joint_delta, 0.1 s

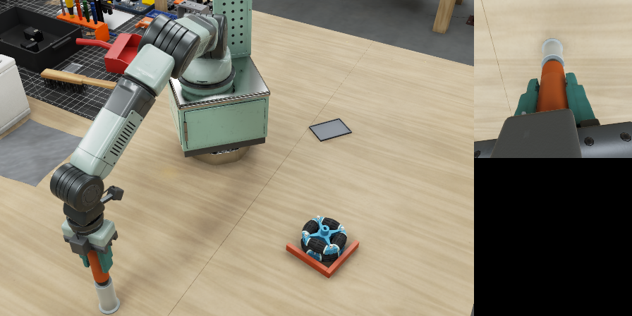R joints 21 59 -28 71 28 57 -17, 493 -383 162, -1 0 -100, -58 -81 0, 33. Camera 1254 -290 1082, -72 20 -66, 27 96 0

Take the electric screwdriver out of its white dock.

R498482495498493519504490
